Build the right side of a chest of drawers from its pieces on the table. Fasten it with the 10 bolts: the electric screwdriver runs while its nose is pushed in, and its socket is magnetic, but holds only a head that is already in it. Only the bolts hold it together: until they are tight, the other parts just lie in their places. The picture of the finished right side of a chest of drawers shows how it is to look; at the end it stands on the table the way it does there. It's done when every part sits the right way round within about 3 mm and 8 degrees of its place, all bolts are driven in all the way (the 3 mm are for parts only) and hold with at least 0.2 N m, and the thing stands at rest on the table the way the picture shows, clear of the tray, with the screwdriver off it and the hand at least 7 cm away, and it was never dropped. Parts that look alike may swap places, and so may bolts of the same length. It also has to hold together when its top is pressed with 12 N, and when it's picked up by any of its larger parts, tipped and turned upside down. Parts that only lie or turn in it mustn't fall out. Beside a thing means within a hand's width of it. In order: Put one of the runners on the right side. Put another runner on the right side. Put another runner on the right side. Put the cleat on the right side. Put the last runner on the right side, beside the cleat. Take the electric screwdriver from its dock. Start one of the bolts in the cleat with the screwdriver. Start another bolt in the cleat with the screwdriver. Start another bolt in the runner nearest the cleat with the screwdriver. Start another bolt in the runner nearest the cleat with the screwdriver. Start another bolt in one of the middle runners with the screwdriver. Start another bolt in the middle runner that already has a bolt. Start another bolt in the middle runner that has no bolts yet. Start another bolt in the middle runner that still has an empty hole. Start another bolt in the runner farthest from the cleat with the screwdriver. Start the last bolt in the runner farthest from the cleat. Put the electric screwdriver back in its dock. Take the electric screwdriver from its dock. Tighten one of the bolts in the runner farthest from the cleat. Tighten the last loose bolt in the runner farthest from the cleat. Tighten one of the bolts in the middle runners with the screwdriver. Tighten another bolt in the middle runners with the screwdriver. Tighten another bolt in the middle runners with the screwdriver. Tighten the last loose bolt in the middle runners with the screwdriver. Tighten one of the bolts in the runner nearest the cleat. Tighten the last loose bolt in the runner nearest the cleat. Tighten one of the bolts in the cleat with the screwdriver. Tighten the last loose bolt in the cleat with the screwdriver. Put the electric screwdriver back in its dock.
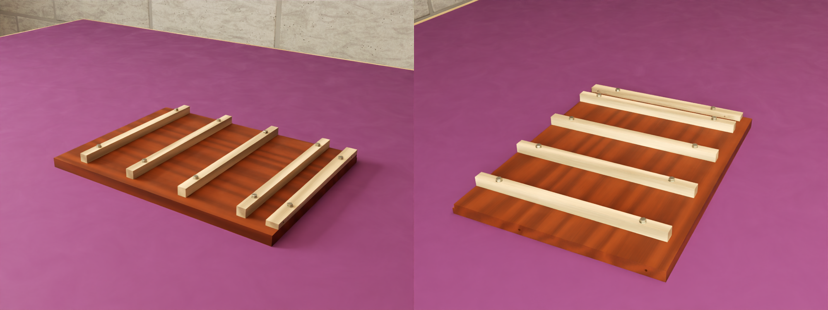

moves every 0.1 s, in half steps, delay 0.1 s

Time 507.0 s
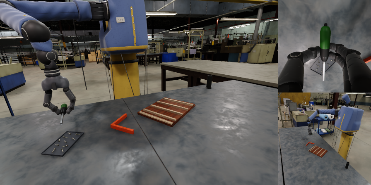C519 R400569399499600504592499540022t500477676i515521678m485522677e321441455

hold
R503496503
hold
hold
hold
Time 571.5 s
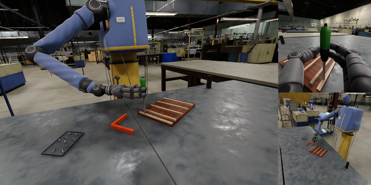C519 R502555420598500480480503402022t500478676i515521678m485522677e329500478

hold
hold
hold
hold
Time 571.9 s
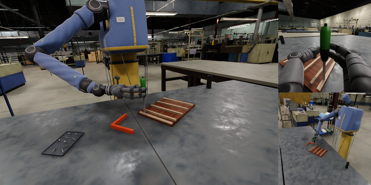C519 R502555420598500480480503402022t500478676i515521678m485522677e329500478

hold
hold
hold
hold
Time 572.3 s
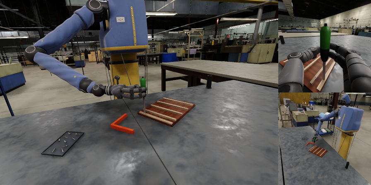C519 R502555420598500480480503402022t500478676i515521678m485522677e329500478

hold
hold
hold
hold
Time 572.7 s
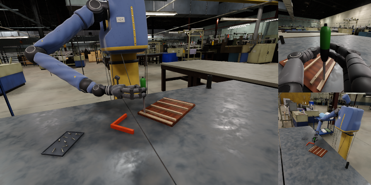C519 R502555420598500480480503402022t500478676i515521678m485522677e329500478

hold
hold
hold
hold
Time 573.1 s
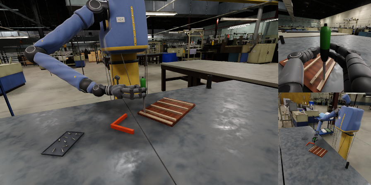C519 R502555420598500480480503402022t500478676i515521678m485522677e329500478

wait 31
R499498502
R499492502e496490494
R499486502
R502484501
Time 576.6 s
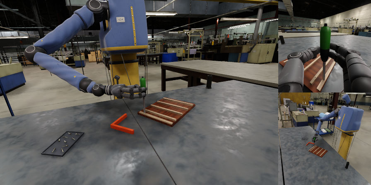C519 R501555420598500480480503402022t500478676i515521678m485522677e329499477

R504484501
R501490503
hold
hold
